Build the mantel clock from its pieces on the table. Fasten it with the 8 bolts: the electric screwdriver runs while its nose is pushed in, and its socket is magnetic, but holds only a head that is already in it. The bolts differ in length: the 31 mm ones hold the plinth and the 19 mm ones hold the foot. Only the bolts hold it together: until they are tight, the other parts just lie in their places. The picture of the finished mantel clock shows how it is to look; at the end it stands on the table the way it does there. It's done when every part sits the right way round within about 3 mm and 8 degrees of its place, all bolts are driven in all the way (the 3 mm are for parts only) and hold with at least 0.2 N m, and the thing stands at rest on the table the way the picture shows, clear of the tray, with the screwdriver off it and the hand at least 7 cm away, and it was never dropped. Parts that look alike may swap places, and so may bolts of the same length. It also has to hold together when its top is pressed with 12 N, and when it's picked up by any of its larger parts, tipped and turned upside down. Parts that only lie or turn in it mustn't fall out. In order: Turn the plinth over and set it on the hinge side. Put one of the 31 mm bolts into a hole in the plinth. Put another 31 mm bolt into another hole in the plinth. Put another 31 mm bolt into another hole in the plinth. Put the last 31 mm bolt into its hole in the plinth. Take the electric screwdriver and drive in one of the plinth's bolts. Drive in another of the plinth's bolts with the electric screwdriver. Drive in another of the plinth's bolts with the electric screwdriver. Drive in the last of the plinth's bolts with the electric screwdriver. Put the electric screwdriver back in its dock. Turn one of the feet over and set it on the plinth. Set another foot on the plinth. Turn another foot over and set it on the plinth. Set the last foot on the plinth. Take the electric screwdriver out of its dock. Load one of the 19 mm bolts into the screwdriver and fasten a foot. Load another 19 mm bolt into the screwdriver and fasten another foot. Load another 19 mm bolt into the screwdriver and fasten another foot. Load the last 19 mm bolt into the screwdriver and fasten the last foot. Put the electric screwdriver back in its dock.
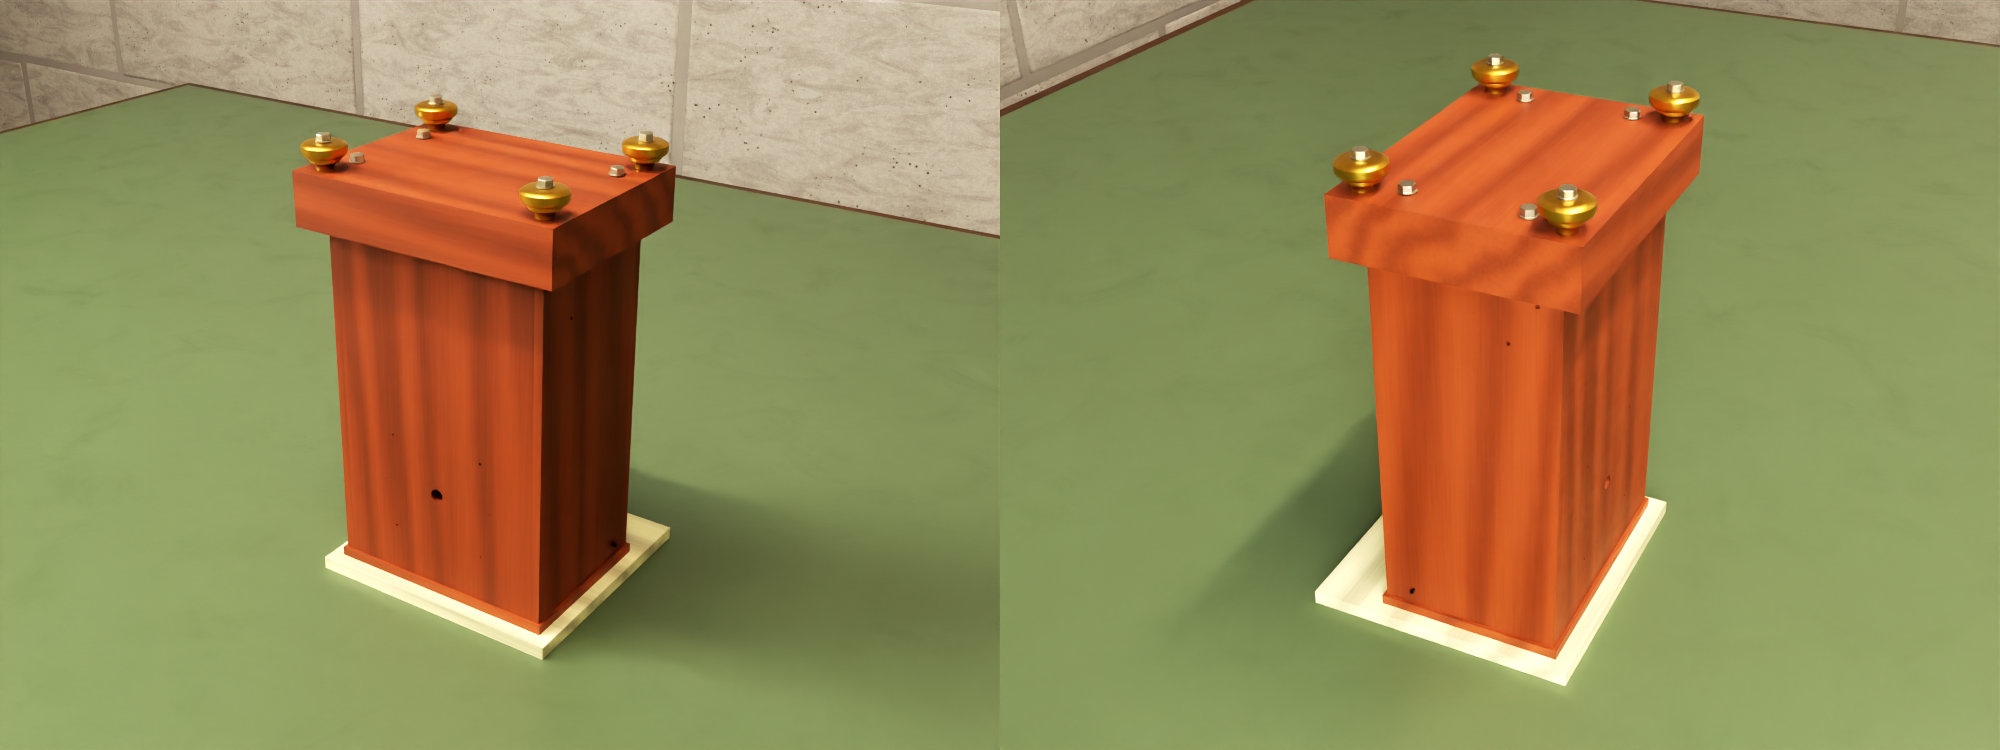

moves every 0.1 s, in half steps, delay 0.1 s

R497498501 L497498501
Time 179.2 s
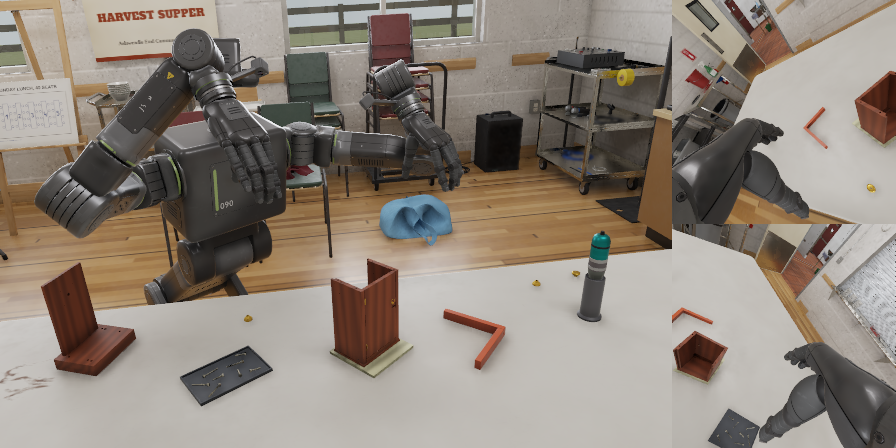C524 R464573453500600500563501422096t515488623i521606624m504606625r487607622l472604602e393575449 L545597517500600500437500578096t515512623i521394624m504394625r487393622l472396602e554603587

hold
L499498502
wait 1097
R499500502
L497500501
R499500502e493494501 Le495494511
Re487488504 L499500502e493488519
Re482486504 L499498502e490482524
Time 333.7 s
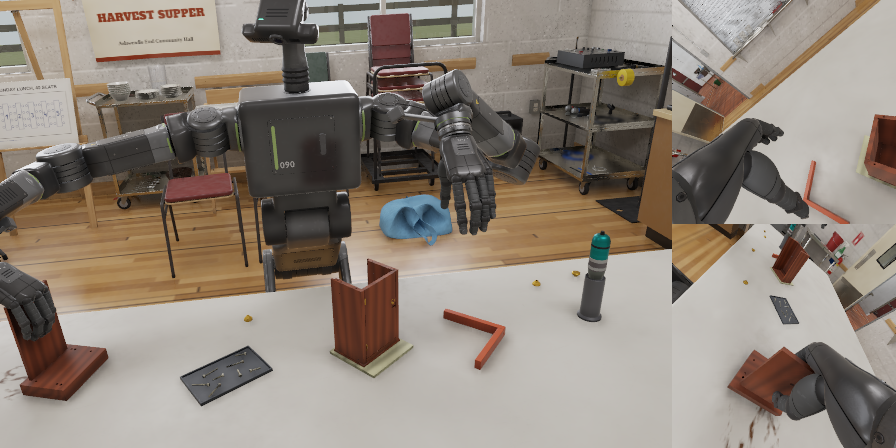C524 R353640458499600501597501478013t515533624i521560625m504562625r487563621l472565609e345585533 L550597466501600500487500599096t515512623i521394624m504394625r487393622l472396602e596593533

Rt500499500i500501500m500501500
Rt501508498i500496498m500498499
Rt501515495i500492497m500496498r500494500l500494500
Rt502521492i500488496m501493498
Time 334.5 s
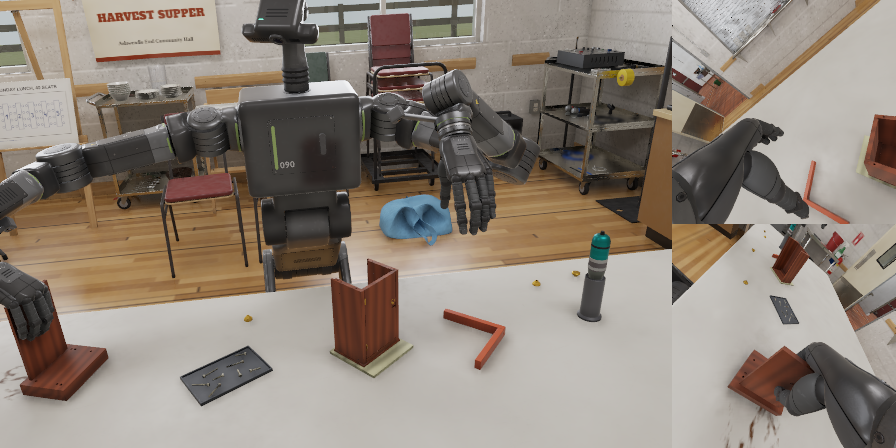C524 R353640458499600501598501478001t516540623i521555624m505556624r487556622l472556609e345585533 L550597466501600500487500599096t515512623i521394624m504394625r487393622l472396602e596593533

hold
Rm500494498
Ri498486494l501499500
Rt502524489
hold
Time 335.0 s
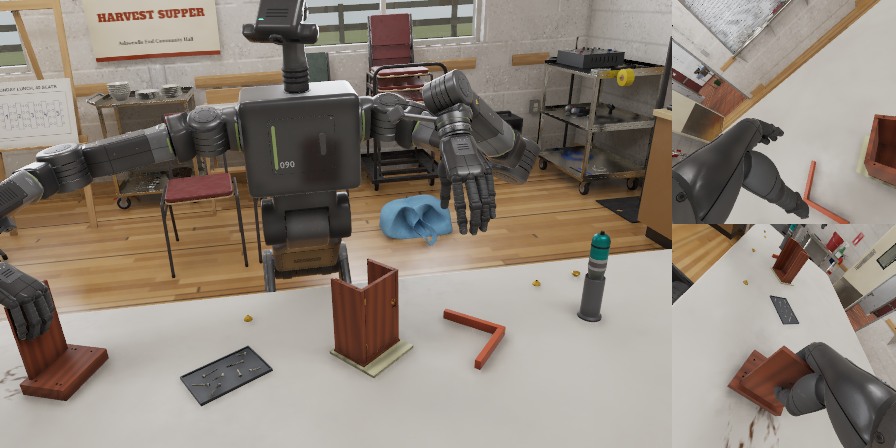C524 R353640458499600501598501478000t516540623i522555624m504555624r487555622l472555609e345585533 L550597466501600500487500599096t515512623i521394624m504394625r487393622l472396602e596593533

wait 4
Rl500499500
Rt502523489
hold
Ri499485494
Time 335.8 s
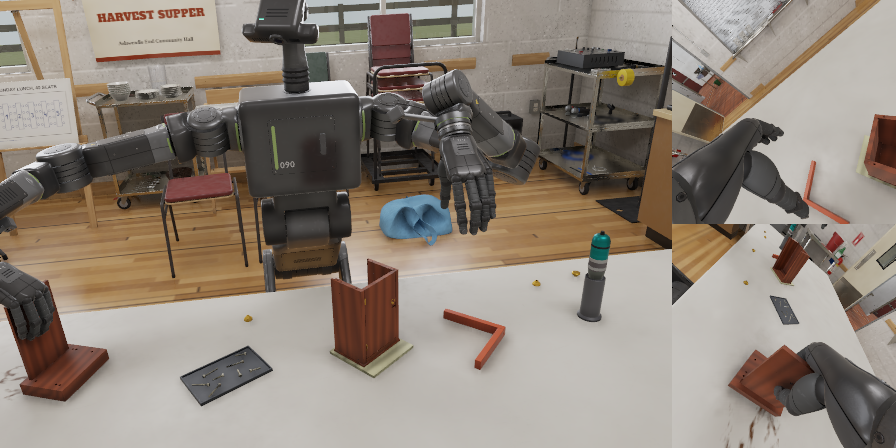C524 R353640458499600501598501478000t516540623i521556625m504555625r487555622l473554609e346585533 L550597466501600500487500599096t515512623i521394624m504394625r487393622l472396602e596593533

Rm500494497
hold
hold
R501498503
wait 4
Ri497485493
hold
hold
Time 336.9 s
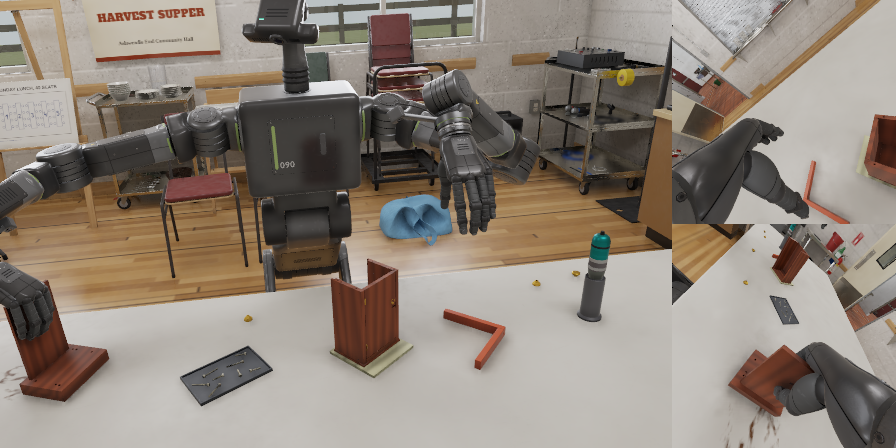C524 R353640458499600501598501478000t516540623i520555625m504555624r487555622l473554609e345585533 L550597466501600500487500599096t515512623i521394624m504394625r487393622l472396602e596593533

Rl500499500
hold
hold
hold
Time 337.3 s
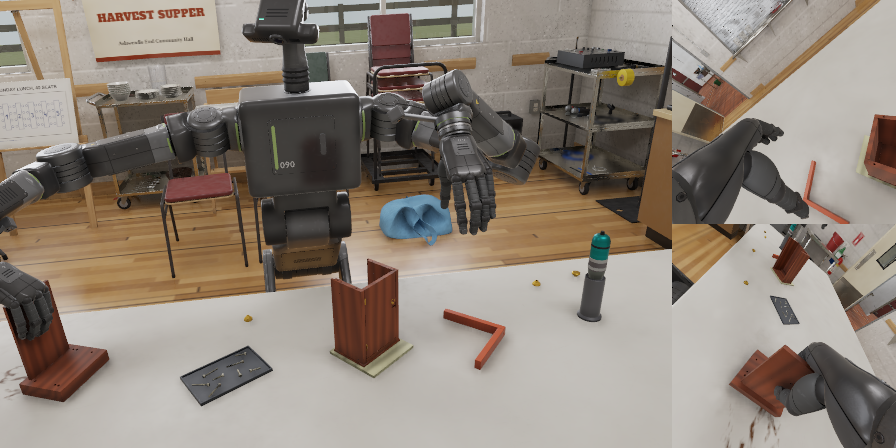C524 R353640458499600501598501478000t516540623i518555625m504555624r487554622l473553609e345585534 L550597466501600500487500599096t515512623i521394624m504394625r487393622l472396602e596593533

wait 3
Rt502523490r500498499
Ri502484493
hold
hold
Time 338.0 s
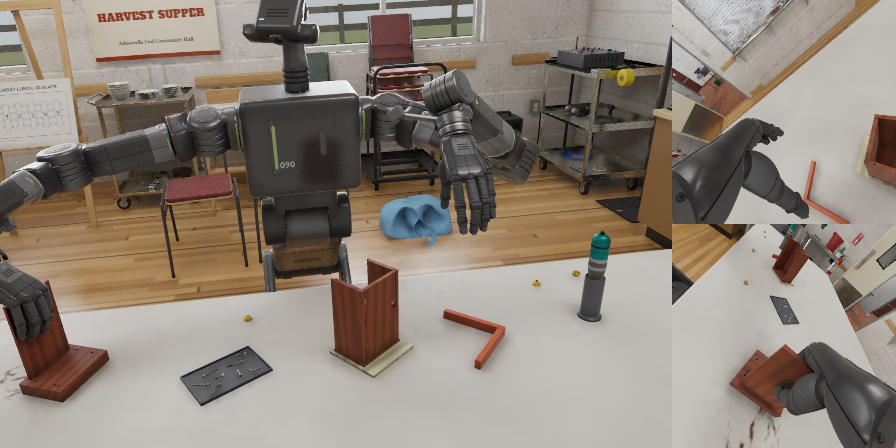C524 R353640458499600501598501478000t516540623i521556625m504555624r487554621l473553609e345585533 L550597466501600500487500599096t515512623i521394624m504394625r487393622l472396602e596593533

hold
Rt500523489
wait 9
Rr501499500
R501494503t499523489 L498496504499502502500
R503488504i497483492 L491492504498506504500t500498501i500502501m500502500r500502500l500501501e505494503
R503470504 L477484506495518511500t500497501m500501500r500503500l500502501
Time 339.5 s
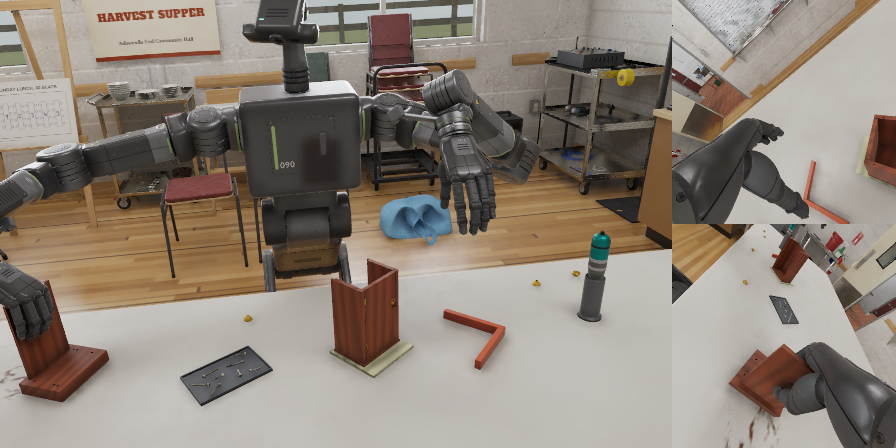C524 R353640458499600501597501478000t517540623i523555625m504555624r488554622l473553609e345585533 L550597466500600500488500599096t515512623i521394624m504394625r487393622l472396602e596593533

R504452502 L464474509490530520500t500490502i500505501m500503500r500506500l500504502
R513430502499498497500r500498499 L461470509486542527500t500479504i500511503m500508501r500507500l500505503
R523420503501496494500l501499499 L460468509486548531500t500476504i500513503m500509501r500506500
R541424508500494491500 L462470508485550533500t501475501i499514502m500509500r500505500l500504502
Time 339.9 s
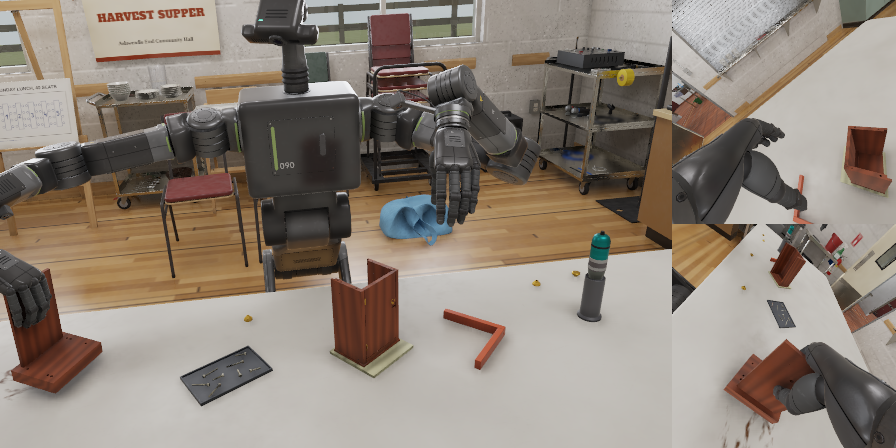C524 R355629458500600501598500479000t517540623i523555625m504555624r488554622l472554610e345583534 L541592467484599494513508599081t515497626i521403627m504400626r488401622l472400605e598596536

R557436511501494489500 L466470505484550535500
R568444512499492488500e496486507 L469472504484550535500t501490499i500505500m500504500r500502500
R572450512500492487500 L469474504484550532500t500496498i500504499m500504500r500503500l500502501
R576456514501490485500l501499500 L469476504484550532500t501484492i500519495m500521498r500507500l501506502
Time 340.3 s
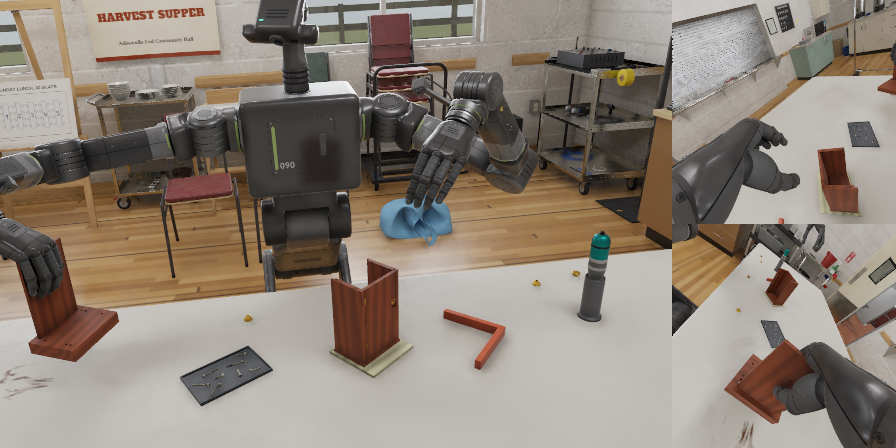C524 R367616460508600501598493484000t517540623i523555625m504555624r488554622l473554609e344580535 L532585468459591494544525586051t516477627i520415628m504407626r488404622l472404606e596602537

R578460515502490483500 L467478503485550533500t500489494i500516496m500519498r500512500l501511503
R579462516500490482500 L467476503485550533500t500490496i500513497m500516499r500516500l500515502
R580464514500488482500i496482491 L464476504485550533500t498518503i501494501m500501501
R579466516501488480500 L461478505484550532500m500497501l500506500
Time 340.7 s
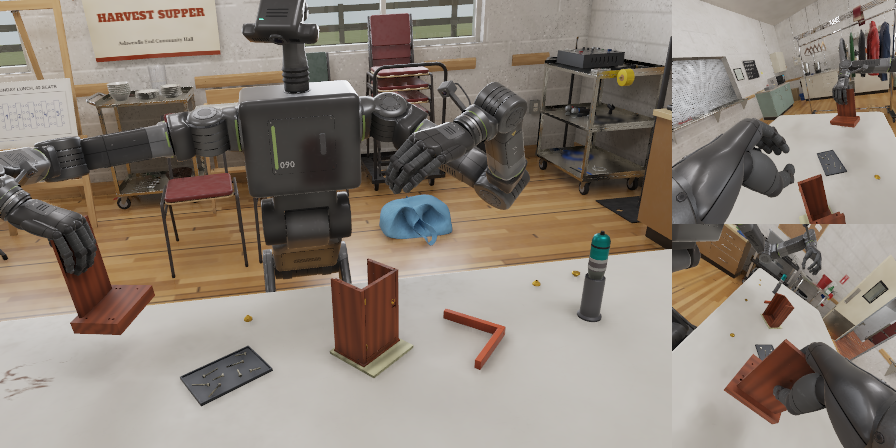C524 R384608463519598503598481491000t517540623i524555625m504555624r488554622l473554609e345581534 L523580468438578505564547561019t516464621i520432624m504427624r488419622l472418609e587610530

R580466514501488480500 L456482507484550532500
R582468515501488480500i491483491m501496498r500499500e505500487 L448488509485550530500
R582468515501488480500i491483491l501497499 L441494510487546529500
R581468517501488480500t501525488l502497499 L448506514491534522500
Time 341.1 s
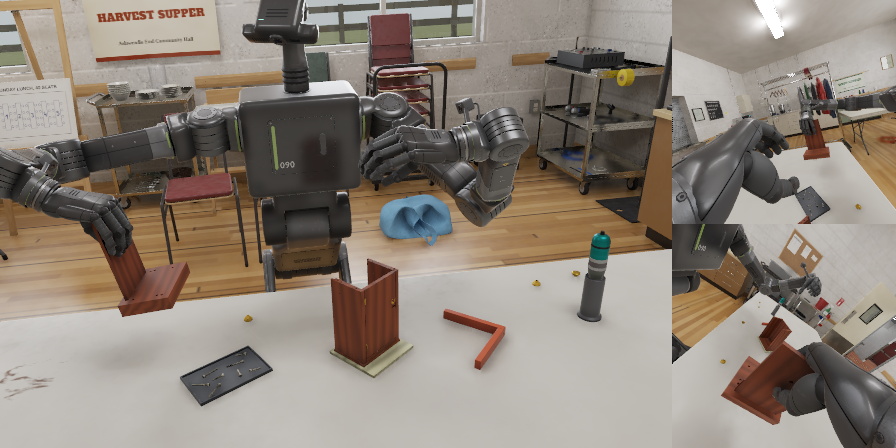C524 R402602466532595506595468500001t515539623i523554624m504554624r488554622l473555610e346581531 L512577470426564522567568530044t515483624i521424625m504424625r488423622l473421609e572615519

R581468517499488479500t504525489i499484493r500496498l501499499 L460512516494518512500
R585470519499488479500i500485493m500497498 L478516513
R584472516501488480500l499501500 L491508509
R585472514500488482500t505524489i500484492r501498499 L497504505500500500500
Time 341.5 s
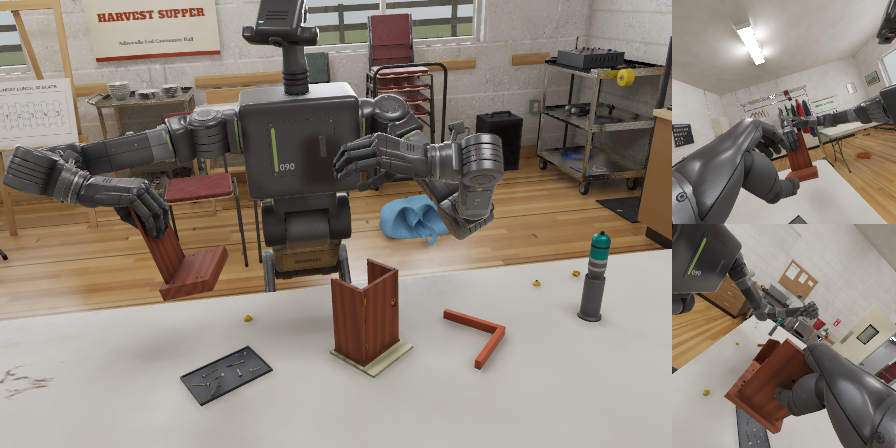C524 R417597469543590509590457507001t514539623i520555625m505554624r487552621l474553609e348583528 L504579472424558529564574519044t515483624i521424625m504423625r488423622l473421609e567618518

R583472513500488482500i502484493m500496498l499501500
R582470515500490482500i501484493l499500500e522506466
R580470514500490482500i499483492r500499500
R580468514499490484500i498482492
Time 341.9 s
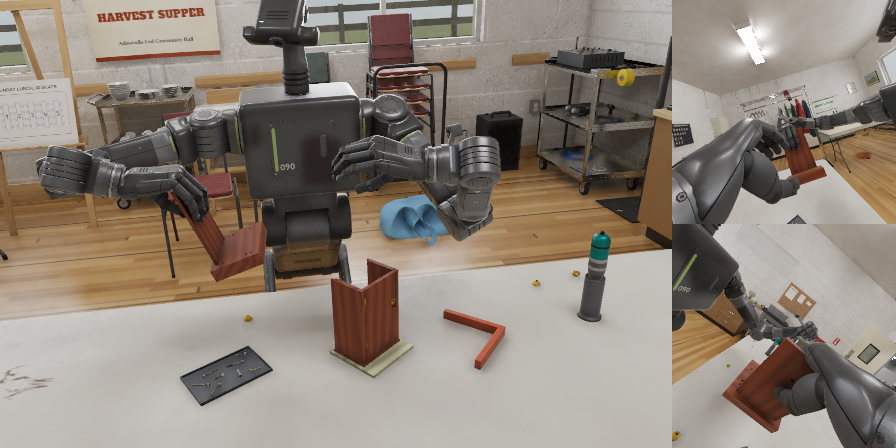C524 R436591471553584514583446515001t516539623i522555625m504554624r488553621l473554609e352585520 L504579473424558529564574519044t515483624i521424625m504423625r488423622l473421609e567619519

R582468515501492485500
R579468516500492487500i494481491r500497499l501499500
R571470514501494489500i492481490
R557474511500496491500m500497499l502499500e533514470
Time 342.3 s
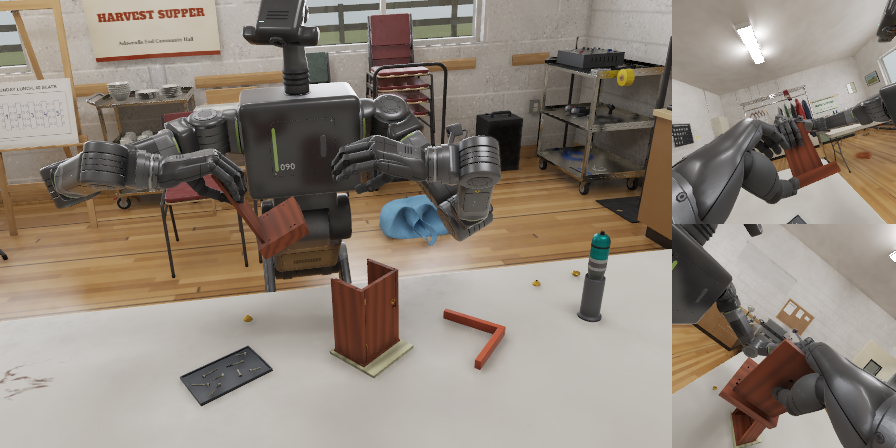C524 R453585474560578518576438520001t518538623i526554625m504554624r488553622l473554609e359587512 L504579473424558529564574519044t515483624i521424625m504423625r488423622l473421609e567619519

R545478509499496493500t502525488i498483491l501500500
R528484507500498496500t503525488 L501498503
R518490505l499500500
R507494504499500497500i497482491
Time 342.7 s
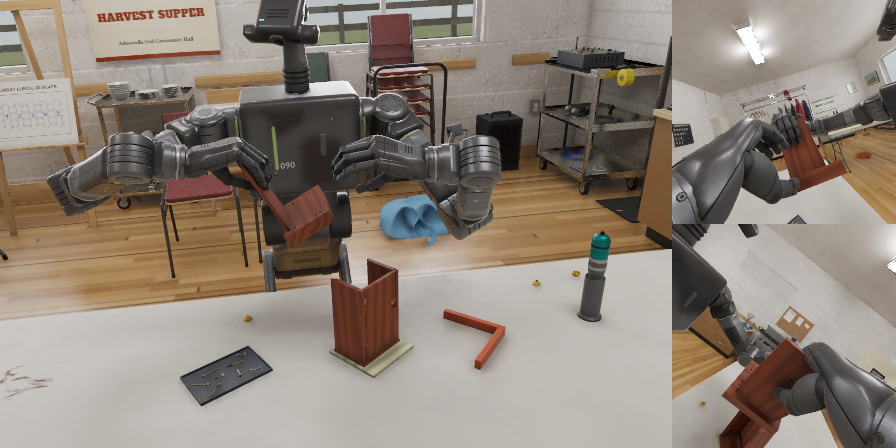C524 R463580476562576520572435522000t516539623i522555624m504554624r488552621l474554609e365589506 L504579473424558529564574519044t515483624i521424625m504423625r488423622l473421609e567618519

R503496504
Ri496481490
R501496503501500498500i493480490l501499500
Ri494481490
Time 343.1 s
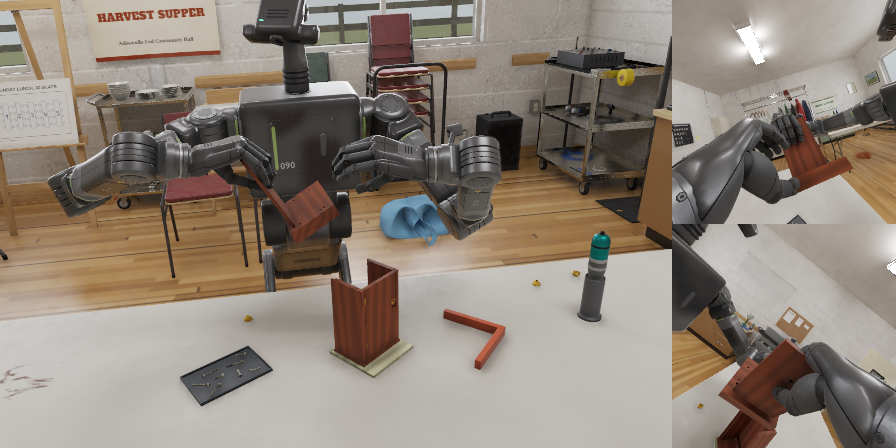C524 R464580476563575519572434522001t518538623i526554624m504554624r487552621l473554609e365589506 L504579473424558529564574519044t515483624i521424625m504423625r488423622l473421609e567618519

Ri498483492l500499500
Ri500484493
Ri502486494l499500500
hold
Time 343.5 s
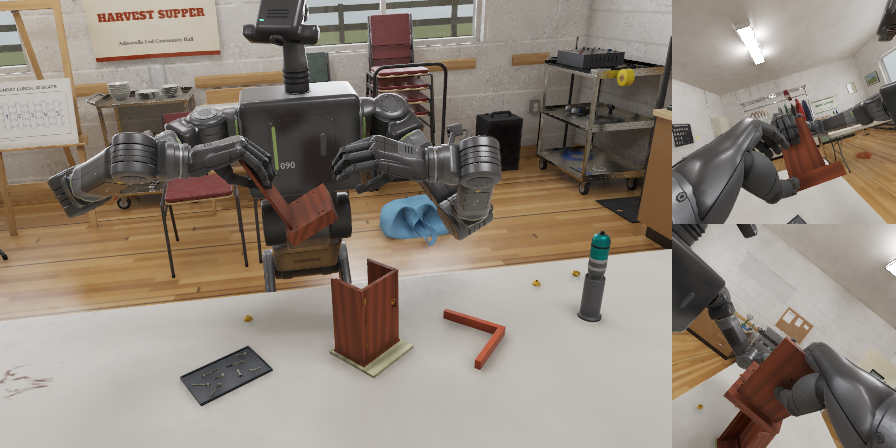C524 R464580476563575520572434522000t516539623i517555624m504554624r488551621l474553609e365589506 L504579473424558529564574519044t515483624i521424625m504423625r488423622l473421609e567618519

hold
Ri500483492
Rt501525489
hold
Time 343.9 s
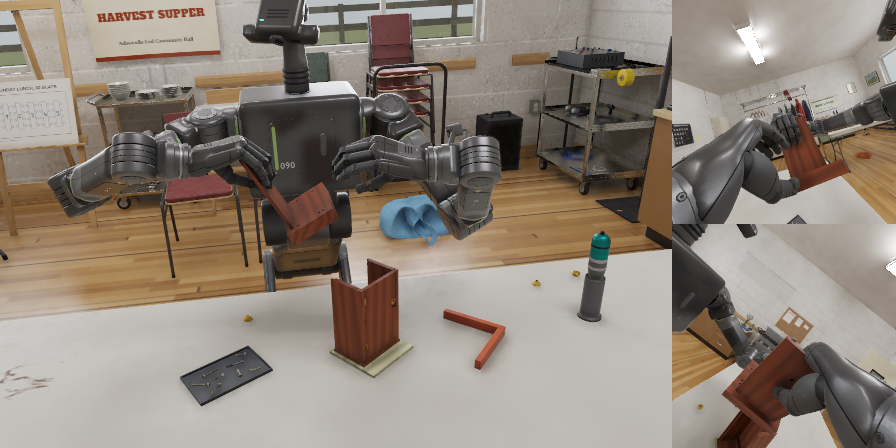C524 R464580476563575520572434522000t517539623i519555625m504554624r488552621l473553609e365589506 L504579473424558529564574519044t515483624i521424625m504423625r488423622l473421609e567618519

Ri503485494r500499500
Ri503486494
Ri502484493
Ri500483491
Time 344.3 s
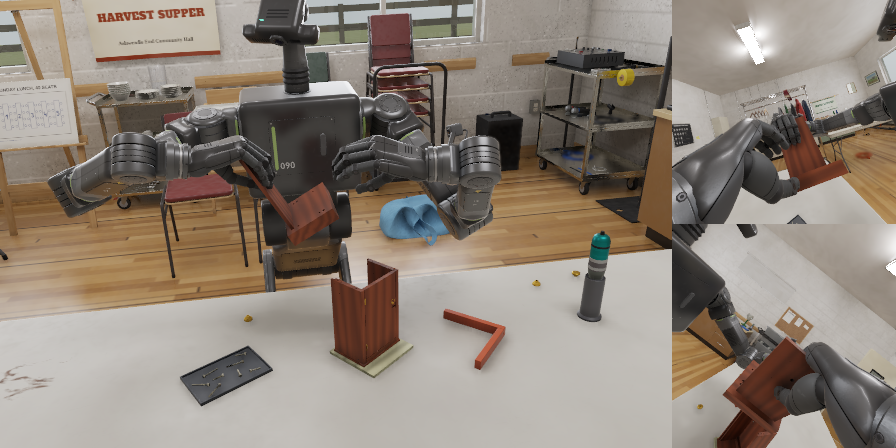C524 R464580476563575520572434522000t516540623i520555625m504554624r487552622l473553609e365589506 L504579473424558529564574519044t515483624i521424625m504423625r488423622l473421609e567618519

Ri500483492
hold
Ri499482491
Ri503485493
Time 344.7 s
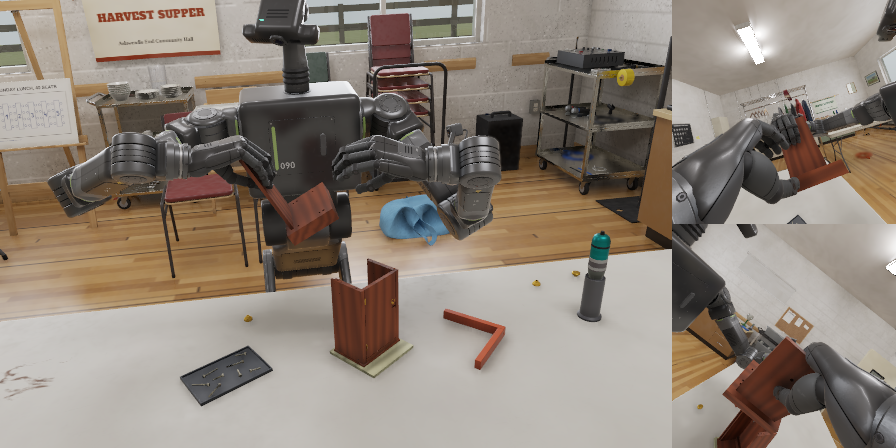C524 R464580476563575520572434522000t515540623i516555624m504554624r487552622l473553609e365589506 L504579473424558529564574519044t515483624i521424625m504423625r488423622l473421609e567618519

hold
hold
Ri503484493
hold
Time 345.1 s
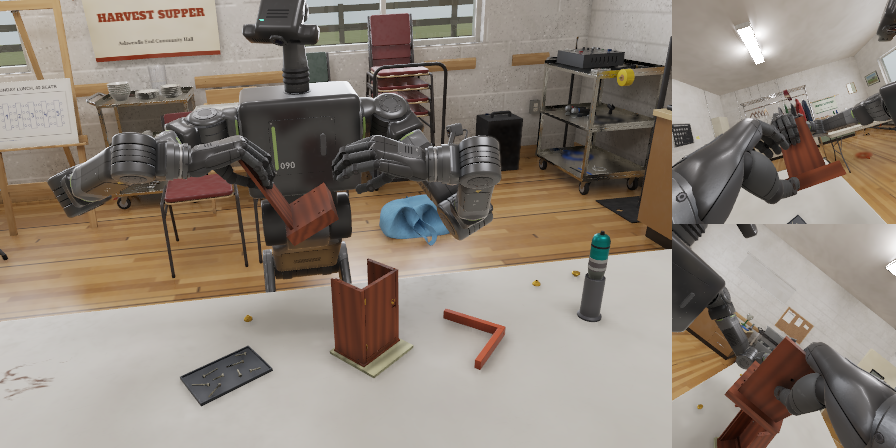C524 R464580476563575520572434522000t515540623i517555624m504554624r487552622l473553609e365589506 L504579473424558529564574519044t515483624i521424625m504423625r488423622l473421609e567618519

L499504502499500502500
Rt501524488i500482492 L496510503499502506500
L491524504499502515500
L486536506499504520500
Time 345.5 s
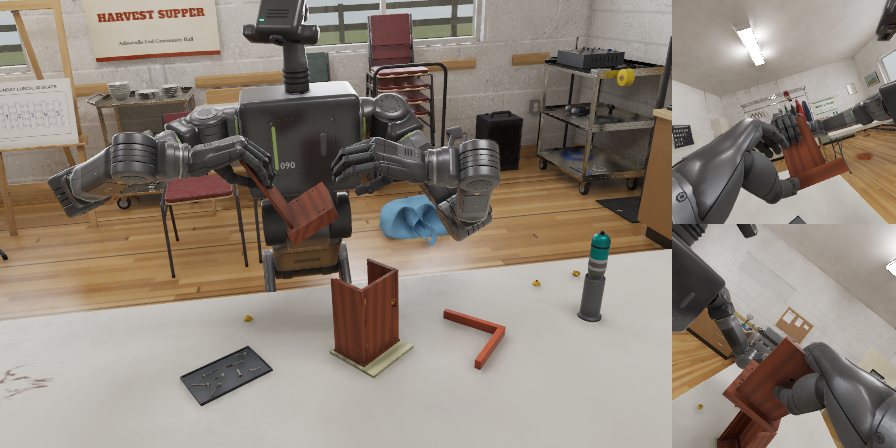C524 R464580476563575520572434522000t517540623i521555624m504554624r487552622l473553609e365589506 L504580473423557529563575518044t515483624i521424625m504423625r488423622l473421609e566620519

Rt499524488i498482491 L481544506499504524500
L479544505499504524500
Ri499482492 L475538510498502517500
Rt502524489i503484493 L470530514497502510500
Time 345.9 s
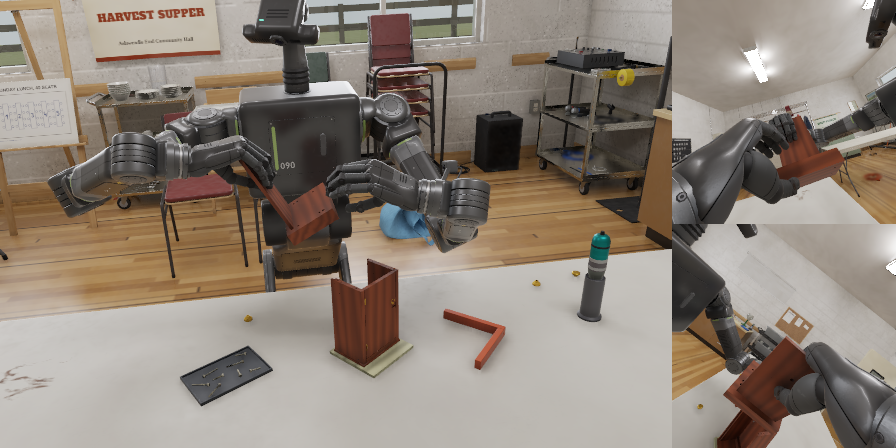C524 R464580476563575520572434522000t515540623i517555624m504554624r487552622l473553609e365589506 L499589473416544531550585516044t515483624i521424625m504423625r488423622l473421609e560630524

R501496503 L464524518
L459520519
Ri501483492 L462514517
Rt501524489 L471510512
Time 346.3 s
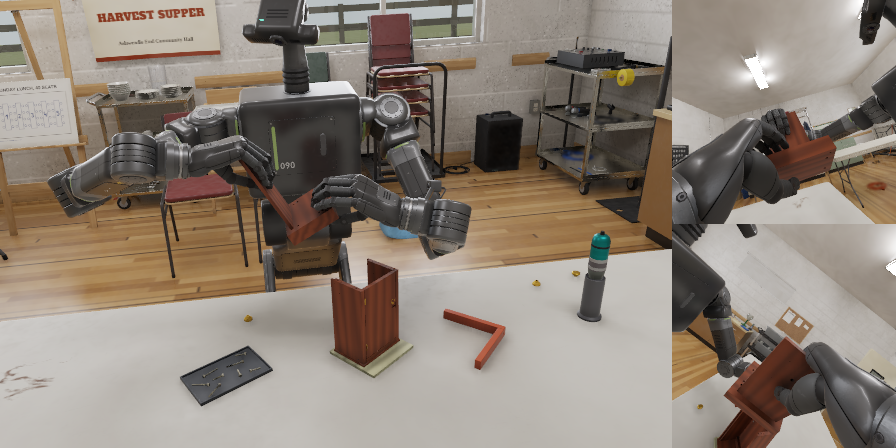C524 R464580476563575520572434522000t515540623i519555624m504554624r487552622l473553609e365589506 L492595476414540531547587515044t515483624i521424625m504423625r488423622l473421609e555635528

L485506508
L493504505
L498500504
hold
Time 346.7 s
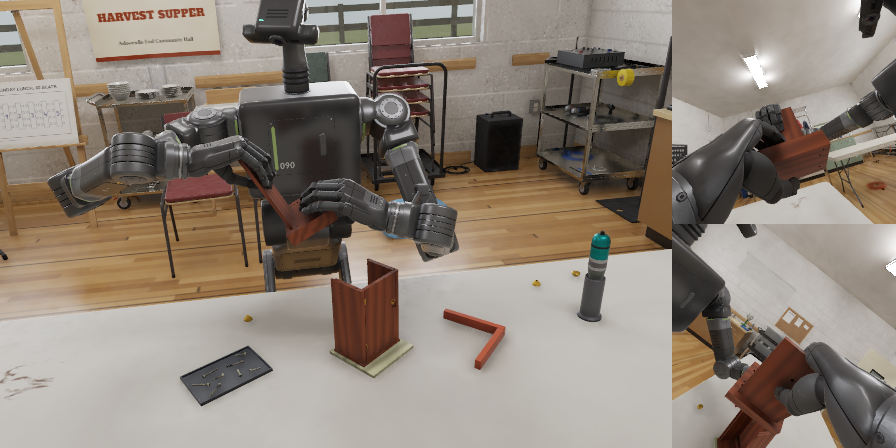C524 R464580476563575520572434522000t515539623i516555624m504554624r487552622l473553609e365589506 L487597478414541531547587515044t515483624i521424625m504423625r488423622l473421609e553637529

Lt500496500i500503500m500503500r500503500l500503500
Lt500495500i500505500m500505500r500505500l500504500
Lt500498500i499500500m500500501l500505500
Lt501492499i500503500m500501500l500503500
Lt501485497i500507499m500503499r500504500l500505500
